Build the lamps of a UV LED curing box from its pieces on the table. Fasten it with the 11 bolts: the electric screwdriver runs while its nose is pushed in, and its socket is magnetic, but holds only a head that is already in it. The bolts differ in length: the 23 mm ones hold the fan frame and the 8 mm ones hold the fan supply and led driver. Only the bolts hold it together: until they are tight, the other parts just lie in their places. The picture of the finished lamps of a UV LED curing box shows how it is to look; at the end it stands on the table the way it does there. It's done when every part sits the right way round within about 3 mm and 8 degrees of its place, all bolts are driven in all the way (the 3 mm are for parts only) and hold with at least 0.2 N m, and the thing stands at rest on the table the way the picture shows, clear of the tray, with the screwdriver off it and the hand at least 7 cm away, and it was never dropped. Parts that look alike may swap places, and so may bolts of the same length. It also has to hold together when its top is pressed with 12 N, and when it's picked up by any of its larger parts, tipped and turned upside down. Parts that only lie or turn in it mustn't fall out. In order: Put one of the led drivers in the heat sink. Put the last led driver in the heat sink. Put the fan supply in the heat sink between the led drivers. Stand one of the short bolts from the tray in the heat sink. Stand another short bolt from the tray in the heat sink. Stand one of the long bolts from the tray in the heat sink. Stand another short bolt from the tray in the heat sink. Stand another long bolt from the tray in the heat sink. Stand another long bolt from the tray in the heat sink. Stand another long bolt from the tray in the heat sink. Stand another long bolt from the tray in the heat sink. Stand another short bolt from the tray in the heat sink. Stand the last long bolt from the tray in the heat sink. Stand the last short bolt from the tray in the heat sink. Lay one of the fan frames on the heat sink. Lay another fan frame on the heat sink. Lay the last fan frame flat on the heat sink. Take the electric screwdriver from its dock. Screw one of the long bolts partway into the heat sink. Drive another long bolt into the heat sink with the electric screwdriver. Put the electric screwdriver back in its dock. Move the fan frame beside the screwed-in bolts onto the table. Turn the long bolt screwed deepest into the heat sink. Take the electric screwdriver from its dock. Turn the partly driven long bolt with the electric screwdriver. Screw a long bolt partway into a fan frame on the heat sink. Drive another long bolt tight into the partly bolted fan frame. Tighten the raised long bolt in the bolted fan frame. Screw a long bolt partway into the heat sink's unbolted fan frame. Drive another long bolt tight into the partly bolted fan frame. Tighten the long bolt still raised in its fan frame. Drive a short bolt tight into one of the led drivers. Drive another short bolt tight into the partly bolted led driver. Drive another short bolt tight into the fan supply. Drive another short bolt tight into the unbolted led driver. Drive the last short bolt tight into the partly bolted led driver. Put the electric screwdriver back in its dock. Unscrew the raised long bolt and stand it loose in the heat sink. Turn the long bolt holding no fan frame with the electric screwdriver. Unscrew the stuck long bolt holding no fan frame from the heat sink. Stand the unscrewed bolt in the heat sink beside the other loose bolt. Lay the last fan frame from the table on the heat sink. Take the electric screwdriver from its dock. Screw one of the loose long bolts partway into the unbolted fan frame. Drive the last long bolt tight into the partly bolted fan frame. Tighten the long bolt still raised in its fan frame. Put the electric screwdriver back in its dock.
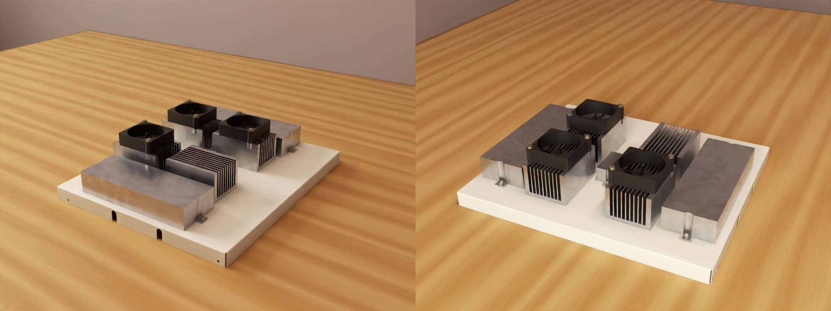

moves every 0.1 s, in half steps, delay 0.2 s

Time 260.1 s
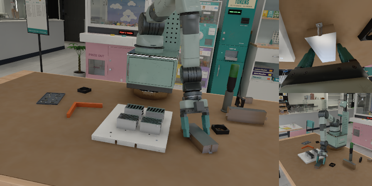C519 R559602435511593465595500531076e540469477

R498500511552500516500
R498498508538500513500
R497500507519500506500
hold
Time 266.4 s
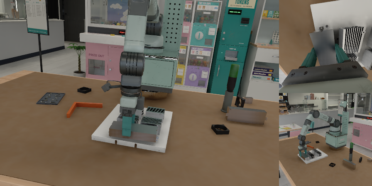C519 R495594423500600500514500599059e499471473

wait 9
R502500503
R502502506
R502506506500500500500
R501504504
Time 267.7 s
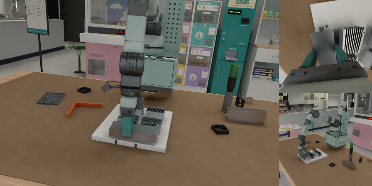C519 R496594424500600500513500599059e500471473

R502504503
R501504502
R502506499
R500504500
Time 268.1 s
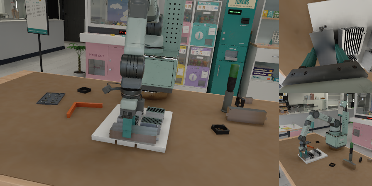C519 R496596424500600500514500599060e500472472

R500496500
hold
hold
hold
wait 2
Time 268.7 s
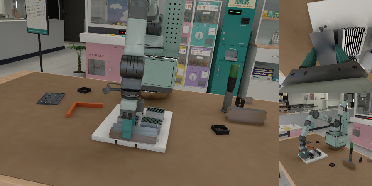C519 R496596424500600500513500599059e500472472

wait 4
R500500500500500500515
R500500500500500500503
hold
hold
hold
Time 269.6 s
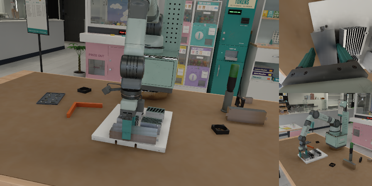C519 R496596424500600500514500599066e500472472

hold
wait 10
R502486499
R501470497500500500460
R497456495500500500460
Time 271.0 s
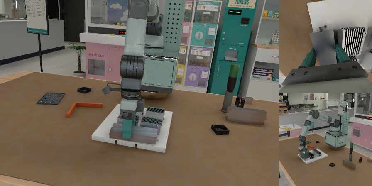C519 R496596424500600500514500599062e500471473

R492454491500502500460
R485466486500504500460
R483486482500504500460
R480500485500504500469
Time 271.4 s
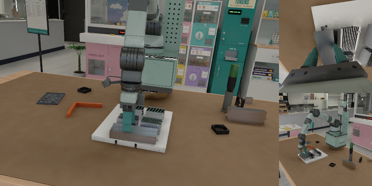C519 R495588423500600500514500599038e499466475

R480506485
R481506486500502500500
R484506484500504500500
R484506484
